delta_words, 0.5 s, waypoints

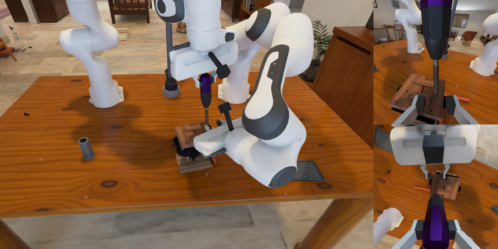R 60 311 594, 10 100 0, -89 9 -44, 32. L 96 450 552, -45 18 88, 88 -9 47, 30. Camera 669, 1 63 78, 100 -1 0

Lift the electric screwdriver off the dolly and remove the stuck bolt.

R up 1 tipaway 0 close 9 L right 50 down 12 away 6 tipaway 2 ccw 7 tipleft 4 close 11
